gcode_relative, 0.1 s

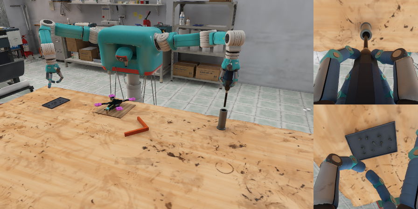R 464 -306 139, -1 1 -100, 39 -92 -1, 6, tips 0 -10 111, 94 0 110, 0 9 111, -97 0 108. L 382 729 254, 0 0 -100, 71 -70 0, 28, tips 0 21 122, 21 0 122, 0 -21 122, -20 0 122. Base. Camera 1450 790 635, -83 -34 -44, -38 93 0

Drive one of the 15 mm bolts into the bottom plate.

T1 G91 G1 X0.7 Y-0.3 Z-1.4 A0.1 B-0.2 C1.2 S6.4
T2 G91 G1 X0.0 Y0.0 Z0.0 A0.0 B0.0 C0.0 S12.9
